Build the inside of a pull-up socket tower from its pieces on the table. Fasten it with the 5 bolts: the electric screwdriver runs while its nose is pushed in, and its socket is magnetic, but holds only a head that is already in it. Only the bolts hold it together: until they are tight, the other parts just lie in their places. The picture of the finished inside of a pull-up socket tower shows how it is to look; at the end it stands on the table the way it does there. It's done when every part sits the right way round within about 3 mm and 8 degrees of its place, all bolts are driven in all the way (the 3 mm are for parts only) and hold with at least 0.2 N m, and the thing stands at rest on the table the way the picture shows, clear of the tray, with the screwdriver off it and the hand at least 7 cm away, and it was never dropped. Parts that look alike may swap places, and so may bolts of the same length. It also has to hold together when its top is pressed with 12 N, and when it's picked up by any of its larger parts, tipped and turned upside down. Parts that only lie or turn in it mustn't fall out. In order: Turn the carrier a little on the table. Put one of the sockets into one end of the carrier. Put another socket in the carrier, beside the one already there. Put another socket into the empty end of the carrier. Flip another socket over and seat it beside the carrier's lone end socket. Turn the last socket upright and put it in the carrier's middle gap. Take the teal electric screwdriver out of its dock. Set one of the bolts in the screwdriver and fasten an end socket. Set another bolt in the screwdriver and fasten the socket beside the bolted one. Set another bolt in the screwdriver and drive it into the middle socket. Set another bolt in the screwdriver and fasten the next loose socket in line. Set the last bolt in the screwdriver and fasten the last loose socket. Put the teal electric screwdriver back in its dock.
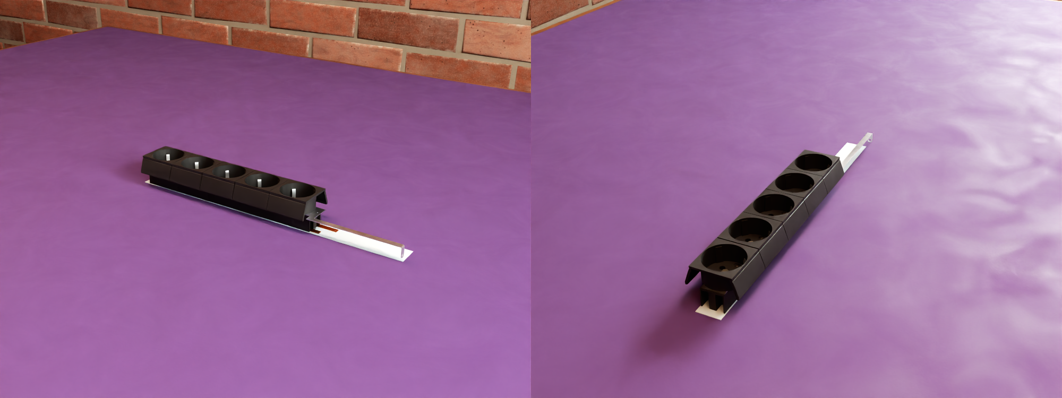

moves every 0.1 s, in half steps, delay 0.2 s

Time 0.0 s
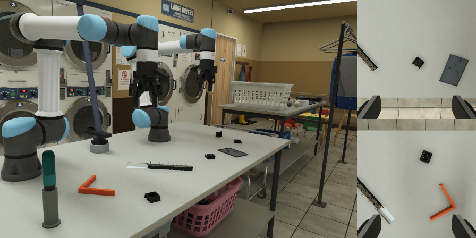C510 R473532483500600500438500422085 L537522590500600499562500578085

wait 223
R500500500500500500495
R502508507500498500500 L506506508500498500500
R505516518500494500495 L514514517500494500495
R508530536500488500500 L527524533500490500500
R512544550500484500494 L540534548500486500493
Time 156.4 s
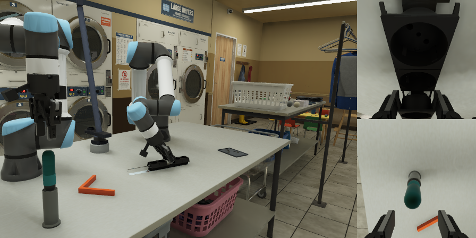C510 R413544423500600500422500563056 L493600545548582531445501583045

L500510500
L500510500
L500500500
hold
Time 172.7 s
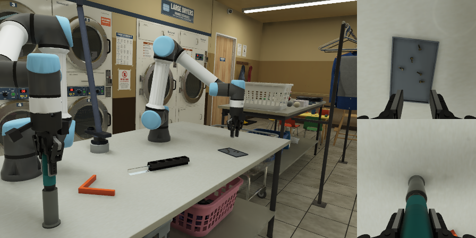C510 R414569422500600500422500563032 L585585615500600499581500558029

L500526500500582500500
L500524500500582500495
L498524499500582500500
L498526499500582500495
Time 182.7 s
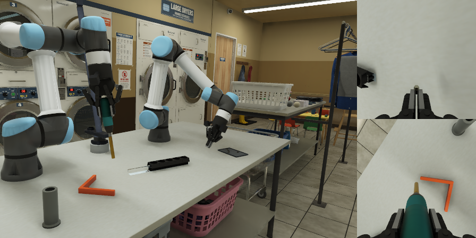C510 R443536471515599496401515495032 L544594590456585472561551560002

R555500588499460491500 L449500468533436543500
R556502590499460489500 L449500468534436546500
R555500588499462489500 L447500469537438549500
R555498588497462489500 L452500471537444545500
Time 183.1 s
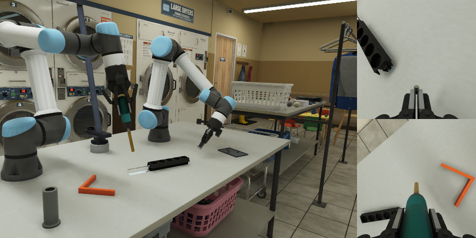C510 R454536490522598499408520466032 L533593583446577466507545589002

R554498590497462489500 L458500475533450542500
R555498588499462489500 L467498479526462533500
R553500585499462489500 L477498487518474522500
R555500588499460489500 L490500493511486512500
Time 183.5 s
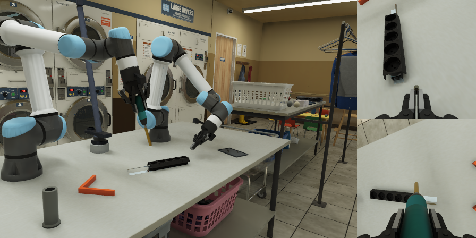C510 R466536510528596503423525441032 L522593577437567460457514589002

R555498588499462489500
R555500588499462489500 L500500500
R555502588500462487500
R555502588500462487500
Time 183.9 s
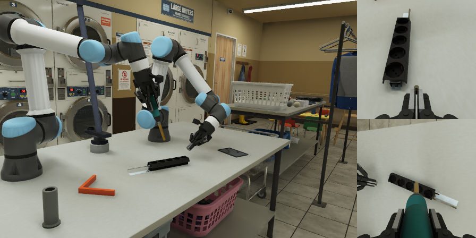C510 R477536529533594511445528421032 L519593575435564458445500584002

R553502587500464487500
R548506577499468489500
R540514560500476492500
R535524542502484494500
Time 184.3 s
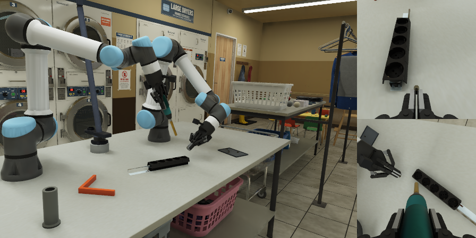C510 R489537549536591519472530409032 L519593575436564458445501584002

R528534525501492496500
R521538515
R517536512
R513528506501500498500
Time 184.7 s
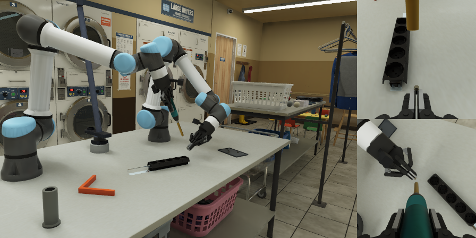C510 R496542559536590523485530406032 L519593575436564458446501584002

R508518502
R504508501
R502502501
hold
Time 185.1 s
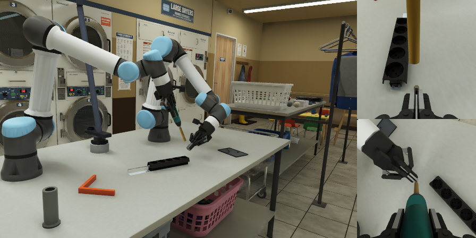C510 R499548561537590524485531406032 L519593575436564458445501584002

hold
hold
R500498500
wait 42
R503508503
R506520506
R508528509
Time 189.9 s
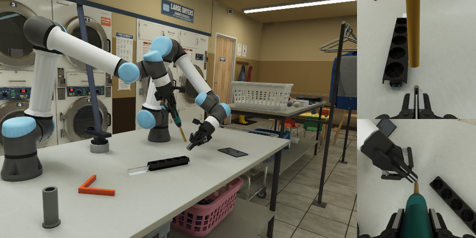C510 R499549561537590524485531406032 L519593575436564458445501584002

R508526509
R506520506
R503512503
R501508502
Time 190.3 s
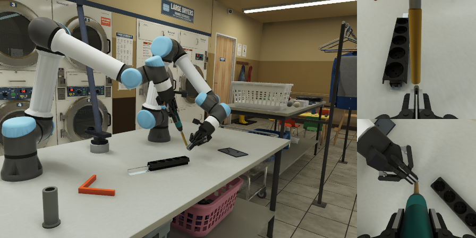C510 R501555563537590524485531406032 L519593575436564458446501584002

R500506500
R500502500
R502498501
hold
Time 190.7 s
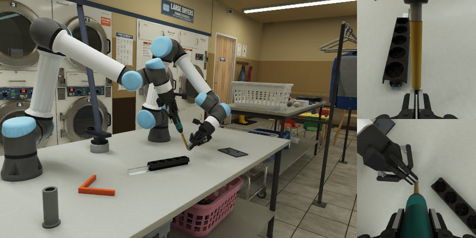C510 R501557563537590524485531406032 L519593575436564458445501584002

R499500502
hold
R501500498
R502500499
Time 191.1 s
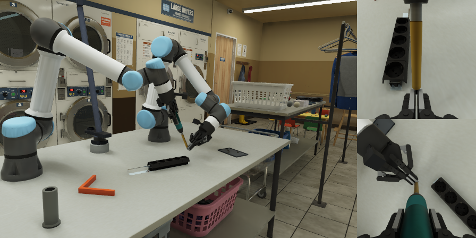C510 R501557563537590523485531406032 L519593575436564458446501584002

hold
R499500502
hold
hold
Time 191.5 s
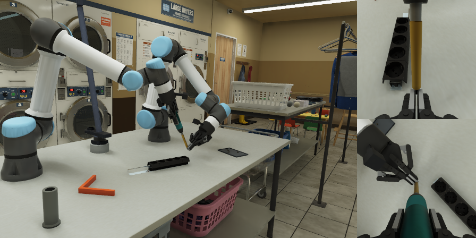C510 R501557563537590524485531406032 L519593575436564458445501584002

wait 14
R502500501504508501500
R502500501514532508500
R502500501525556514500
R502500501530570518500
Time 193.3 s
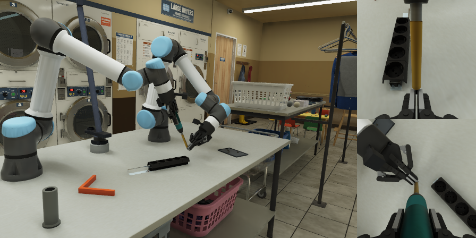C510 R501557563537590524483531407032 L519593575436564458446501584002

R500500500532572518500
R500500500532574518500
R500500500532574518500
R502498501532572518500
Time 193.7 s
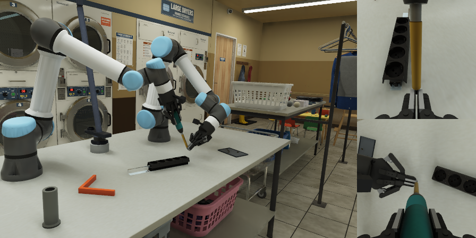C510 R501557563536590524439543434032 L519593575436564458446501584002

R500498500532572518500
R500498500530568518500
R500498500523556513500
R500498500515532507500
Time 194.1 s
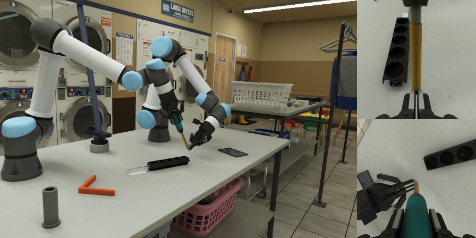C510 R501557563537590525409540488032 L519593575435564458446501584001

hold
hold
hold
hold
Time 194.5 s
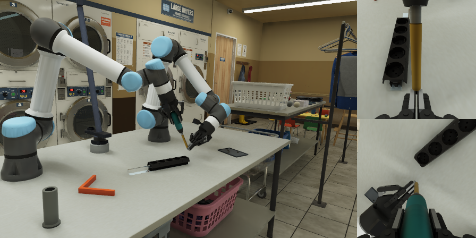C510 R501557563537589525407534517032 L519593575436564458446501584002

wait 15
L498500499500498500524
hold
L500500500
R500500500
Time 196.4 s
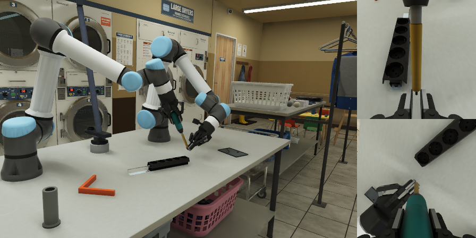C510 R501557563537589525407534516032 L519593575436564457445500583026

R500498500 L501500498500500500516
R498494499 L497502489499500502500
R497490497498498501500 L492502477497500503513
R500486494494492505500 L489502461496500505500
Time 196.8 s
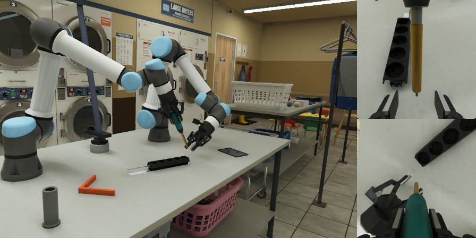C510 R501557563538589525408534516032 L519593574436563457445500583045

R505484491491484508500 L485502447496500505500
R513486485486474510500 L483508445496500507500
R520488483481466513500 L485516454496500505500
R524492484480462517500 L487530469
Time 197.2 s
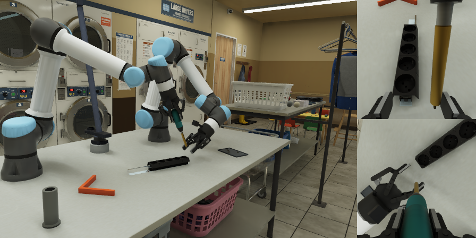C510 R502554562532592523405531506032 L516594565433560456445500584061

R522496488480460517500 L489538482498498501495
R522500490478458516500 L492536491
R521504494478460516500 L497528497
R520510496478462516500 L498518499
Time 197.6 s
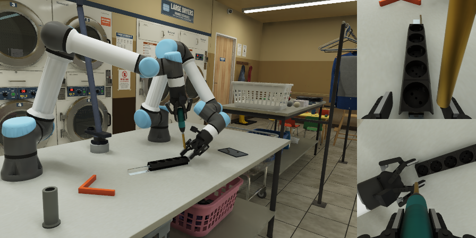C510 R507553558514598515405518474032 L514600559432558455445500584056

R518516497481468513500 L499508502500500500486
R513522498489478509500
R509526499494488505500
R504520499498494501500
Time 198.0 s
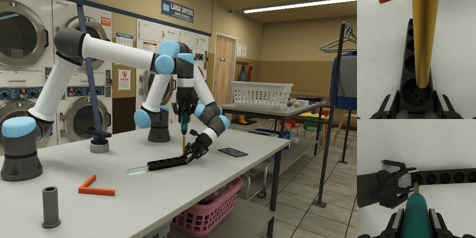C510 R511556557501600503414502449032 L513604559432557455445500584045

R500512500 L500502500500500500496
R500504500
hold
hold
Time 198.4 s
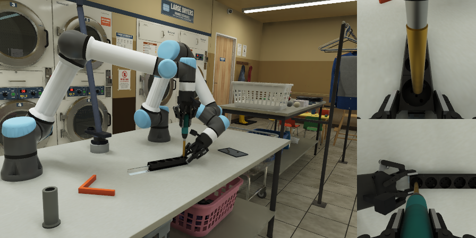C510 R511560557499600501416500445032 L513604559432557455445500583045

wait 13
R498502499
R499506498
R501510498
R501510498
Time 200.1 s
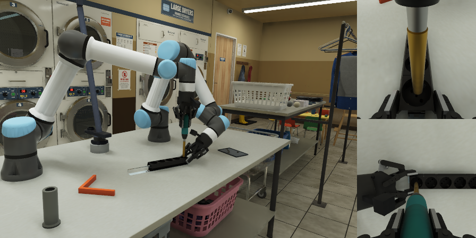C510 R511561557499600501416500445032 L513604559432557455445500583045

R498508499
R500508500
R500510500
R500510500
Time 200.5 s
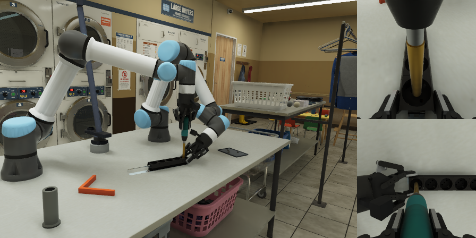C510 R511563557499600501416500445032 L513604559432557455445500583045

R500508500
R500498500 L500500500
hold
hold
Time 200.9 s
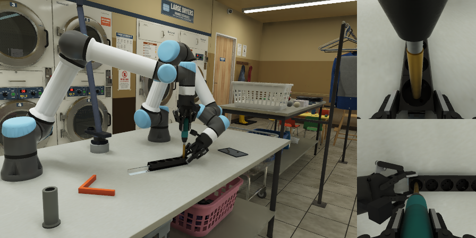C510 R511565557499600501416500445032 L513604559432557455445500583045

R500500500
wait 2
R500502500
R500508500
R500512500
hold
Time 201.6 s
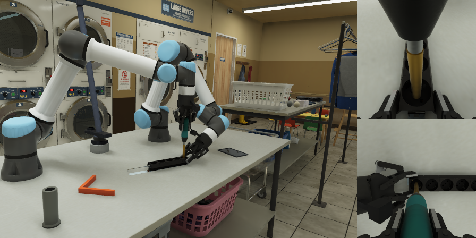C510 R511564557500600501416500445032 L513604559432557455445500584045

R500508500
R500510500
hold
R500510500
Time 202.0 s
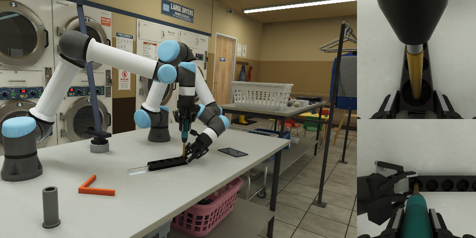C510 R511565557499600501416500445032 L513604559432557455445500584045

R498510499
R498512499
hold
R500510500
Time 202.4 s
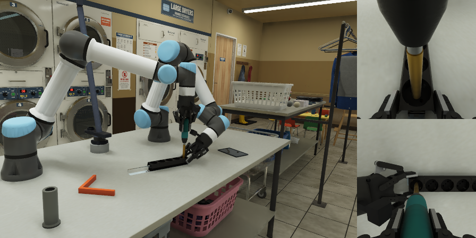C510 R511565557499600501416500445032 L513604559432557455445500584045

hold
R500512500
hold
hold
